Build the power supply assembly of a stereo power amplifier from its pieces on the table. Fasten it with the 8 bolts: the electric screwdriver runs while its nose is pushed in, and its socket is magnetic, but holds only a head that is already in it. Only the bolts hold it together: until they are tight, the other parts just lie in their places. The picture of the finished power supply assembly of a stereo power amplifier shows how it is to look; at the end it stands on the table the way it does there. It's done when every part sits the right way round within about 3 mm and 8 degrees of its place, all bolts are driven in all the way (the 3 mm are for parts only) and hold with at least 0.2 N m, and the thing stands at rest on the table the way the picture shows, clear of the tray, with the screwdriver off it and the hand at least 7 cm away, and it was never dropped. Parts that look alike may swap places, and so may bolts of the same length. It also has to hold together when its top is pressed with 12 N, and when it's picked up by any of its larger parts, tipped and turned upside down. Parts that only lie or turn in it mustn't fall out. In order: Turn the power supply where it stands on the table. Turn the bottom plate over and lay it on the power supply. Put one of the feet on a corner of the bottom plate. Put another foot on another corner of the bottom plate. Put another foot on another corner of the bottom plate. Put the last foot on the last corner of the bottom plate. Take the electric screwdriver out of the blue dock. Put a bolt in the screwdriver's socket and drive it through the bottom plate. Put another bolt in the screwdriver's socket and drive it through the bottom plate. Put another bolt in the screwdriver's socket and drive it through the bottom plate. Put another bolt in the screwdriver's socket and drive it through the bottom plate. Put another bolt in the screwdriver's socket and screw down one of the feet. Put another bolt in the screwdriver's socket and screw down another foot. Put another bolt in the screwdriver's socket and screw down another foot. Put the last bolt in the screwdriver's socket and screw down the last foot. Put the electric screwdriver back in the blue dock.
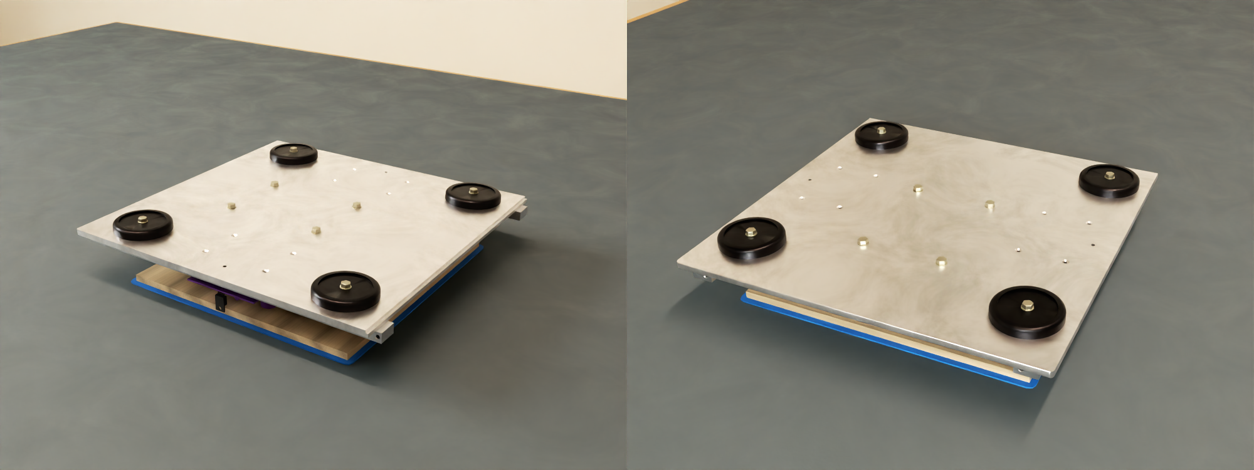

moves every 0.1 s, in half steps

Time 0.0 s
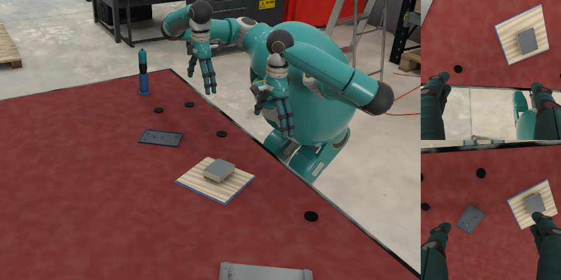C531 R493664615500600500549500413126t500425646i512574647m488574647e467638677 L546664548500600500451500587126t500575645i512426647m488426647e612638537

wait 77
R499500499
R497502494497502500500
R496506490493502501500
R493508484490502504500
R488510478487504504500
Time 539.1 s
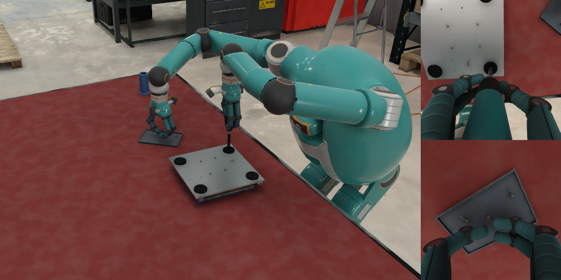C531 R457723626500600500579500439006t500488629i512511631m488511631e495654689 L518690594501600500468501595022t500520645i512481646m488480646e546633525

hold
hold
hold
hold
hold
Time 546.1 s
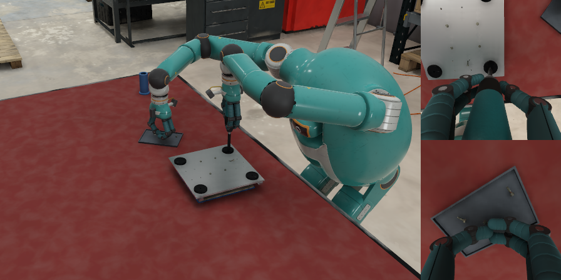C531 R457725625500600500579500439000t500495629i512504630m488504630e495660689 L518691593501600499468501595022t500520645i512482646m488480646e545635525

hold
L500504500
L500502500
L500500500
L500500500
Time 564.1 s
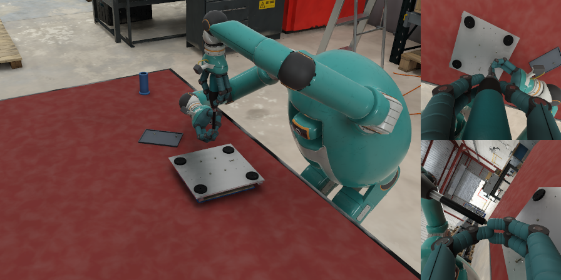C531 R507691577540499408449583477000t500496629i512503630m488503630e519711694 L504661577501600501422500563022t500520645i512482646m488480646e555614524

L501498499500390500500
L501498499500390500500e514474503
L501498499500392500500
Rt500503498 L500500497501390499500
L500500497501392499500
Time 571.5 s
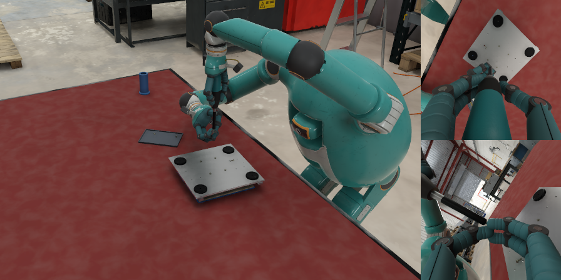C531 R507691577540500408449583477000t500496629i512503630m488503630e519711694 L505661577500600502452501412022t500520645i512482646m488480646e559607524

hold
hold
hold
hold
hold
hold
hold
hold
hold
Lm500529486
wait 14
R500502500
Rt500501499i500500499m500500499
Rt500496500i500505500m500505500
Rt500492501i500509501m500508501
Rt500492501i500509501m500508501
Ri500507501
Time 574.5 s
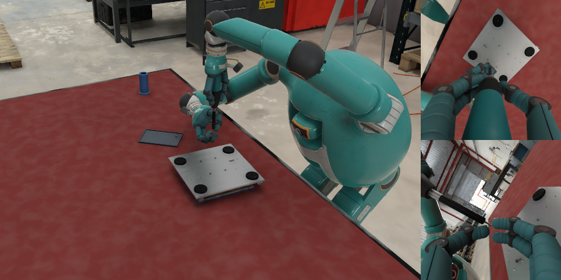C531 R507691577540500408449583477003t500489629i512510631m488509631e519711694 L505660577500600502452501412022t500520645i512482646m488480646e559607524

Ri500503500
hold
Ri500499500
L501492499
L501482499
R498502504 L501472501500502500500
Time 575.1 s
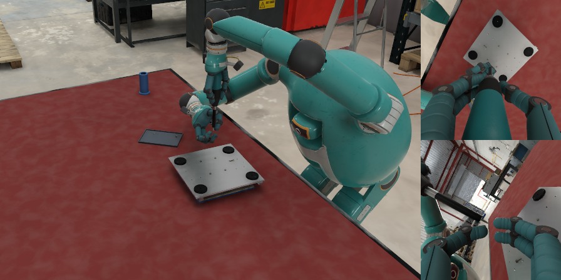C531 R507691578540499408449583477008t500487630i512512631m488512631e519711694 L505658576500600502452501412022t500520645i512482646m488480646e560607524

R494506511501500501500 L501466504500508500500
R481506529508500509500 L504468507500526500500
R467506544514498517500 L508478512499548501500
R450506555523496528500 L514494517497568500500
R437506561533496538500m500499500 L518508522499584501500
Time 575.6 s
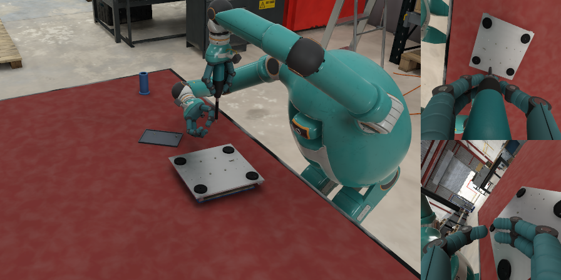C531 R498694588540519410436575487008t500487630i512512631m488512631e517703699 L508653580500600501420500440022t500520645i512482646m488480646e559606526

R433506563540494542500t500503499i500498499m500498499e459400530 L516518523500592500500
R436508563541490544500t500506496i500495497m500495497 L516522520500594500500
R436514563541488544500t500511493i500491495m500491495 L518528522500596500500
R437520564541486541500t500513492i500489494m500489494 L518534525500596500500
R437526564542484540500t500497503i500502502m500502502 L518542525500594500500
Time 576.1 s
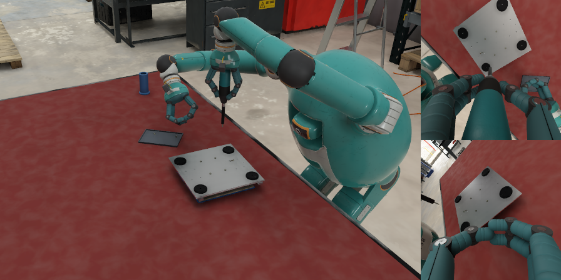C531 R480699607531565431411545502000t500496624i512504627m488504627e508680704 L512661586500600501404500526022t500520645i512482646m488480646e555614525

R436530563542482540500t500493505i500506504m500506504 L519546523500594500500e483530499
R437534559541482535500 L519552523500594500500
R440536559541480533500t500495502 L520558522500592500500
R443538556543478531500 L516558520500580500500
R444544552543478528500i500502500m500502500 L511554517500564500500
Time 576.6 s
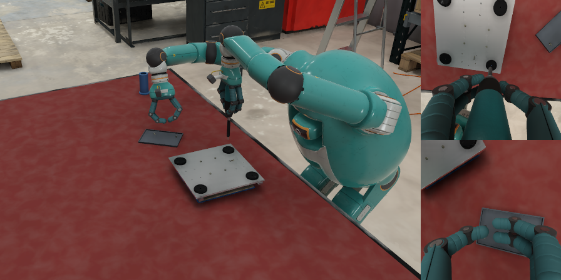C531 R462710624515593468401515495005t500488629i512510631m488510631e502670699 L517677592500600500454500589022t500520645i512482646m488480646e549624525

R446546550542480527500m500501500 L507546510500542500500
R449544548540480525500t500499500m500501500 L504536504500520500500
R458542540533482518500 L504522502
R468540527525486512500 L503512500
R481530515514492509500 L500504500500500500500
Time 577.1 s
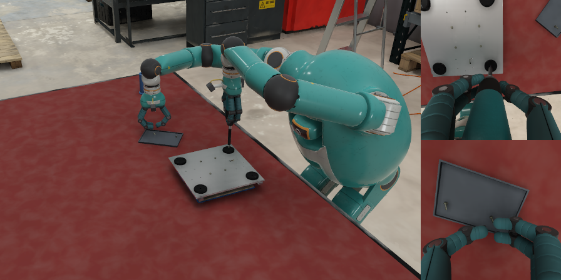C531 R451721635502600498402502482007t500487629i512512631m488512631e498670693 L518685593500600500467500595022t500520645i512482646m488480646e547630525

R494518505
R499508501501500501500 L500498500
hold
hold
R501500499
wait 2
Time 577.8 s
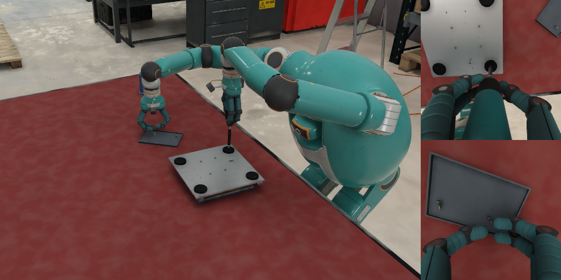C531 R450723636500600500402500481007t500487629i512512631m488512631e498671693 L518685593500600500468500595022t500520645i512482646m488480646e547630525

hold
hold
hold
hold
hold
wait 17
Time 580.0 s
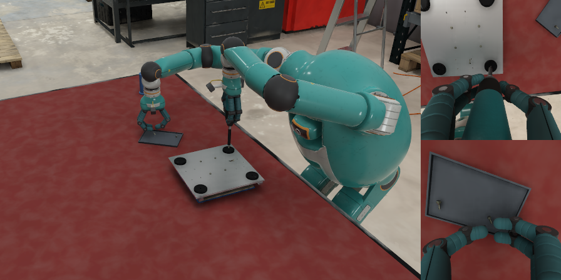C531 R450723636500600500402500481007t500487629i512512631m488512631e498671693 L518685593500600500468500595022t500520645i512482646m488480646e547630524

L500502500
L500504500
L500506500
L500504500
L500504500
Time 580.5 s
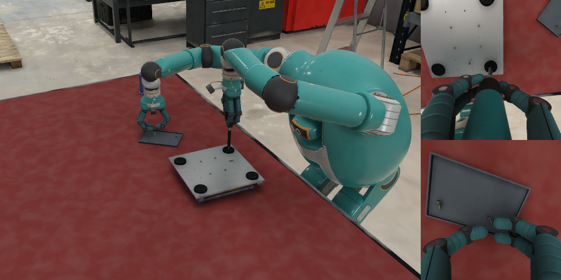C531 R450723636500600500402500481007t500487629i512512631m488512631e498671693 L518686593500600500468500595022t500520645i512482646m488480646e547631524

hold
L501502499
hold
hold
hold
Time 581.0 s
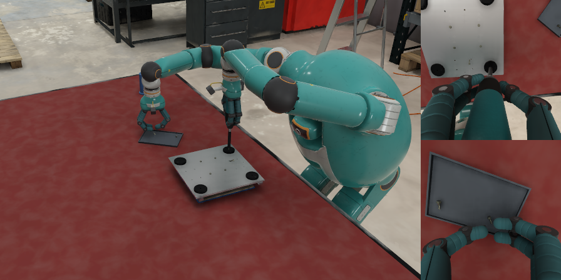C531 R450723636500600500402500481007t500487629i512512631m488512631e498671693 L518687593500600500468500595022t500520645i512482646m488480646e547631524

hold
hold
hold
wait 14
L499500501
L500500503
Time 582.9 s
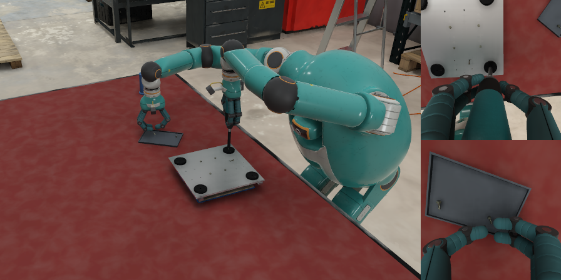C531 R450723636500600500402500481007t500487629i512512631m488512631e498671693 L518687593500600500468500595022t500520645i512482646m488480646e547631524

hold
hold
L500500500
L500502500
L500504500
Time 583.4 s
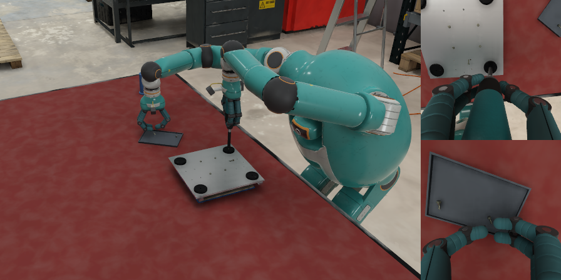C531 R450723636500600500402500481007t500487629i512512631m488512631e498671693 L518688593500600500468500595022t500520645i512482646m488480646e547632524

hold
L500502500
hold
L500498500
hold
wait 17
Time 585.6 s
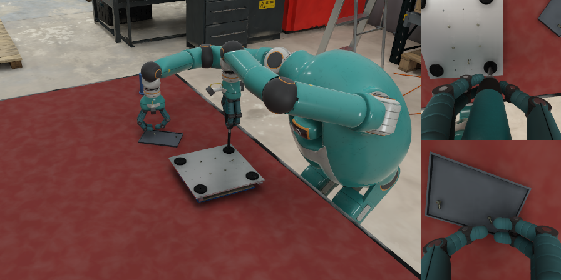C531 R450723636500600500402500481007t500487629i512512631m488512631e498671693 L518688593500600500468500595022t500520645i512482646m488480646e547632524

L503500500
hold
L501502501
L497502503
L497502500
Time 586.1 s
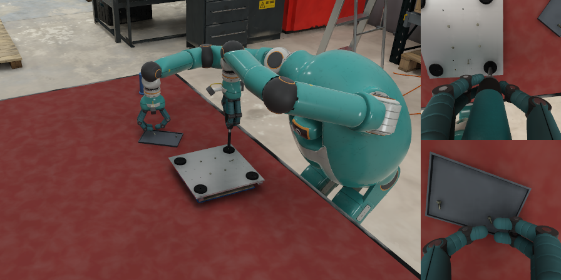C531 R450723636500600500402500481007t500487629i512512631m488512631e498671693 L518688594500600500468500595022t500520645i512482646m488480646e546632525

L499502496
L502502496
L503500500
L503500503
L498500504
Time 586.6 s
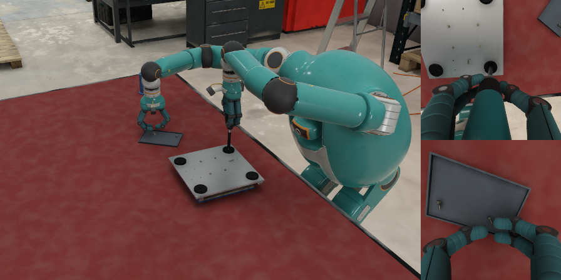C531 R450723636500600500402500481007t500487629i512512631m488512631e498671693 L518688594500600500468500595022t500520645i512482646m488480646e547632524

L497500500
L497500497
L502500496
L506502497
L504502502
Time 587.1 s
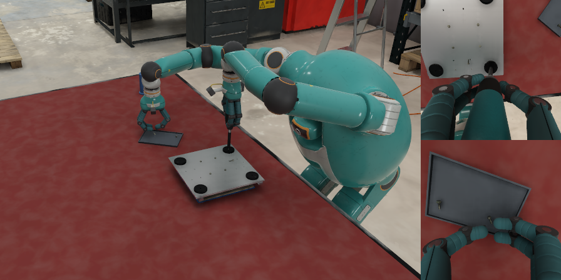C531 R450723636500600500402500481007t500487629i512512631m488512631e498671693 L518688593500600501468499595022t500520645i512482646m488480646e547632524

L500500506
L498500504
L496500501
L496500496
L500500494
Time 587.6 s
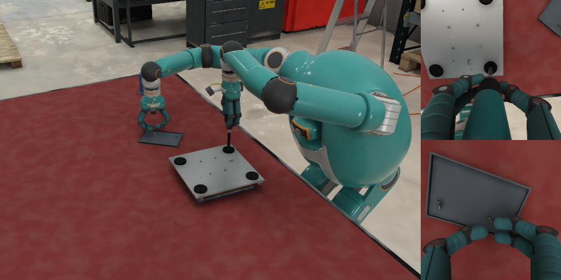C531 R450723636500600500402500481007t500487629i512512631m488512631e498671693 L518688593500600500468500595022t500520645i512482646m488480646e546632525

L504500496
L506502497
L501502501499500499500
L497500503
hold
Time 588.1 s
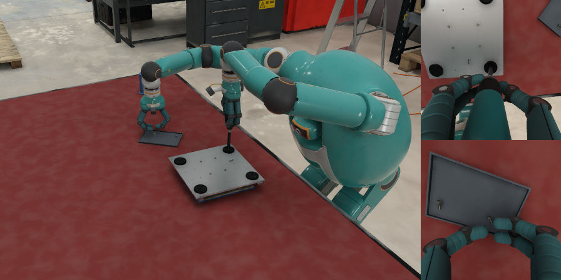C531 R450723636500600500402500481007t500487629i512512631m488512631e498671693 L518688594501600500468500595022t500520645i512482646m488480646e546632524

hold
hold
hold
Le489546500
hold
L500500500
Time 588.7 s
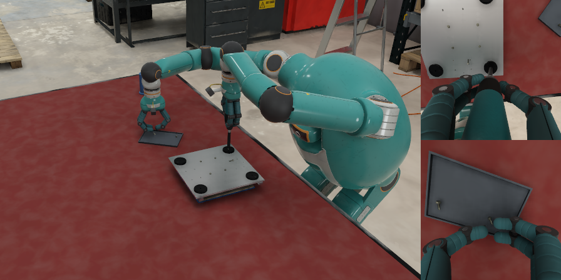C531 R450723636500600500402500481007t500487629i512512631m488512631e497673693 L518688593501600500468500595022t500520645i512482646m488480646e545638524

L500500503
hold
hold
hold
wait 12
L500504500
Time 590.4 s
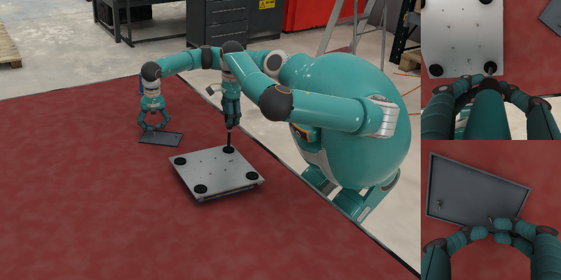C531 R450723636500600500402500481007t500487629i512512631m488512631e497673693 L518688594501600500468501595022t500520645i512482646m488480646e545638525

L500506500
L500508500
L500510500
hold
hold
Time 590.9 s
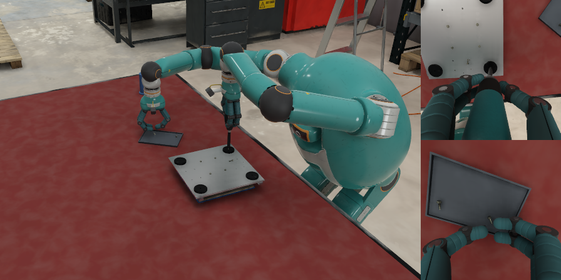C531 R450723636500600500402500481007t500487629i512512631m488512631e497673693 L518689594501600500468500595022t500520645i512482646m488480646e545638525

hold
L500508500
hold
hold
hold
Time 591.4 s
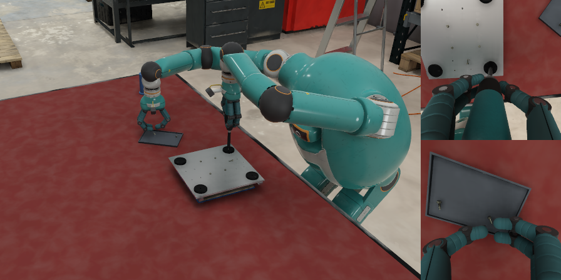C531 R450723636500600500402500481007t500487629i512512631m488512631e497673693 L518689594501600500468501595022t500519645i512482646m488480646e545638525

hold
Le496516498
Re500500500
R499506501
R498516504 L500508500
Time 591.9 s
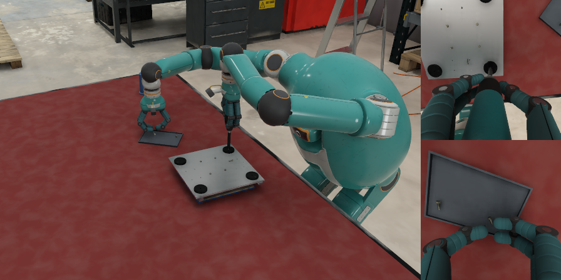C531 R450724636501600500402501481007t500487629i512512631m488512631e497673693 L518689594501600500468500595022t500520645i512482646m488480646e544641525

R494514505 Lt500467481i500524489m500526489
R498522504
R499518501
R500510500
hold
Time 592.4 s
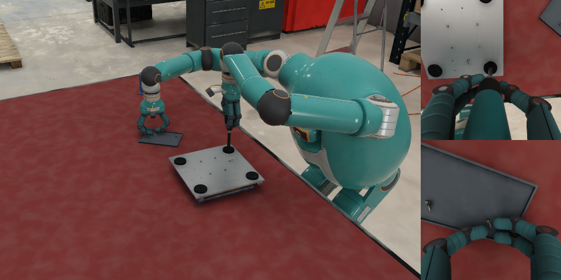C531 R449728637500600500402500481007t500487629i512512630m488511631e498674693 L518689594501600500468501595022t500519645i512482646m488479646e544641525

R500500500 L499508499
Rt500505500i500495500m500495500
Lt500467482
Rt500505500i500495500m500495500 L500506500
Rt500504500i500495500m500495500
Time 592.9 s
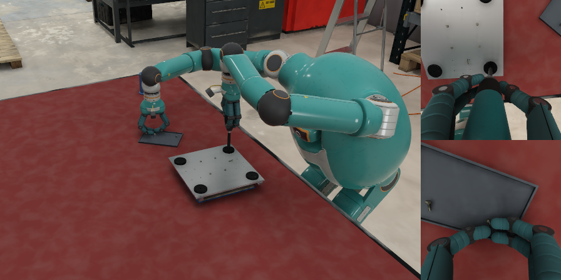C531 R450728637500600500402500481000t500492629i512508631m488507631e498674694 L518690594501600500468500595022t500519645i512482646m488479646e544641525

Rt500499500i500499500m500499500
Rt500502499i500498499m500498499
Rt500504497i500496498m500496498
Rt500505497
Ri500497499m500497499 L500508500
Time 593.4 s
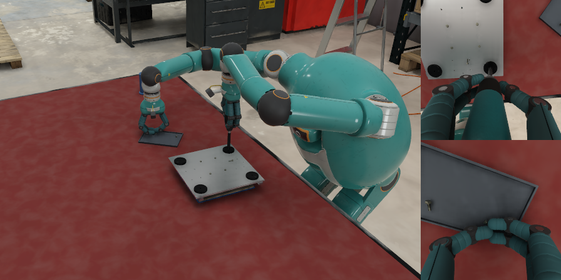C531 R449728637500600500402500481000t500494628i512504630m488504630e498674694 L518690594501600500468501595022t500519645i512482646m488479646e544641525

Rt500502499e499488501 Le501496499
R500498500
R500494500t500503499
R500488500t500504498i500497498m500497498
R500482500
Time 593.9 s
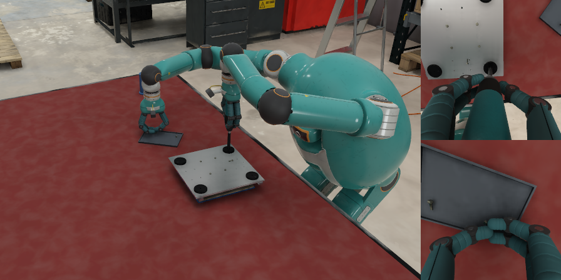C531 R450727637500600500402500481000t500494629i512504630m488503630e498672694 L518690594501600500468501595022t500519645i512482646m488479646e544640525

R500484500t500505497i500496498m500496498 Lm500527489
hold
Rt500505497i500495498m500496498
Rm500496498 L499508499
Rt500506496i500495497
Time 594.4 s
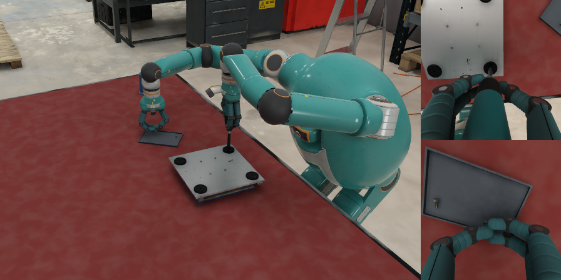C531 R450724637500600500402500481000t500495629i512504630m488502630e498671694 L518690594501600500468501595022t500519645i512482646m488479646e544640525

Rt500505497
L500506500
Ri500496498
L500508500
hold
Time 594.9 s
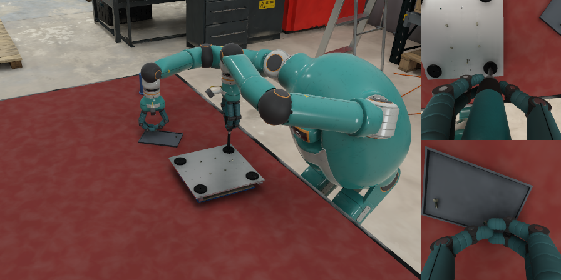C531 R450724637500600500402500481000t500495629i512504630m488502630e497671694 L518690594501600500467500595022t500519645i512482646m488479646e544640525

Rm500497498
hold
hold
hold
hold
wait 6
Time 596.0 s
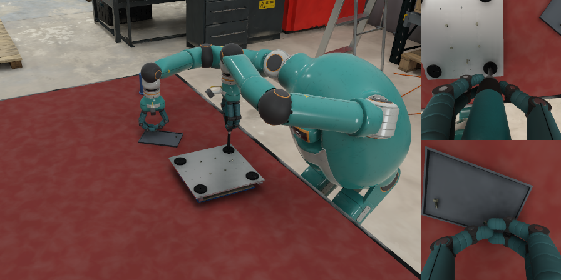C531 R450724637500600500402500481000t500495629i512504630m488502630e497671694 L518690594501600500468500595022t500519645i512482646m488479646e544640525

hold
hold
hold
hold
Lm500527488
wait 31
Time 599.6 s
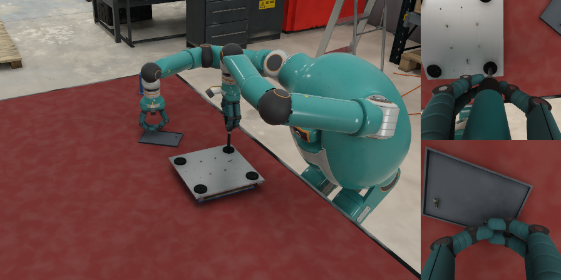C531 R450724637500600500402500481000t500495629i512504630m488502630e497671694 L518690594501600500468500595022t500519645i512482646m488479646e544640525

Re500484503
Re500470503
Re499468501
hold
Re500488500
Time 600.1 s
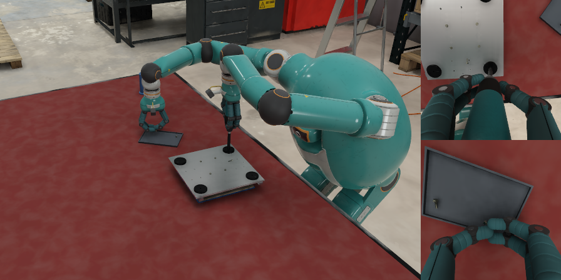C531 R450725637500600500402500481000t500495629i512504630m488502630e497666694 L518690594501600500468500595022t500519645i512482646m488479646e544641525

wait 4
L500508500
hold
hold
hold
Li500523490
L500506500
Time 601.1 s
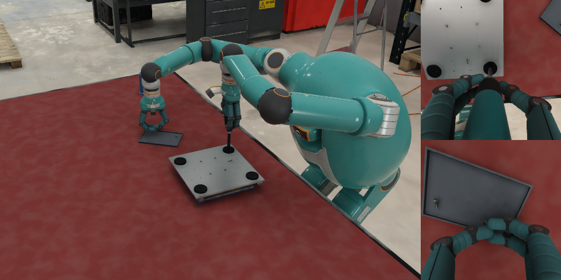C531 R450724637500600500402500481000t500495629i512504630m488502630e497665694 L518690594501600500468501595022t500519645i512482646m488479646e544640525

R503494497499502499500 L499502499
R506486492494502497500 L499494499
R516472479486506494500 L500480500500502500500
R531458466476512489500 L501466499
R545450455468518483500 L502450493501506501500
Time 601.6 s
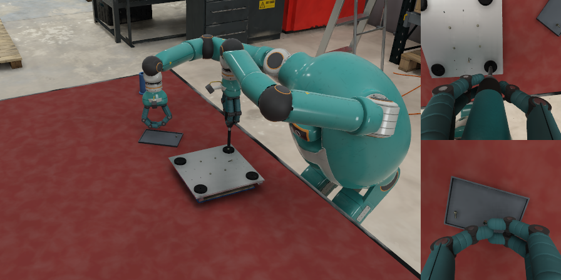C531 R455717631506599486401504488000t500495629i512504630m488502630e498662696 L518685594501600500469500595022t500519645i512482646m488479646e545638525

R554450450463520477500 L498444489500512500500
R557452444460520475500 L496442484500514500500
R559452443460520472500 L498444480500516500500e517458492
R559454443460520469500 L497442479500520500500
R559456440459520467500e519486520 L494440479500522500500m500528488e519458496
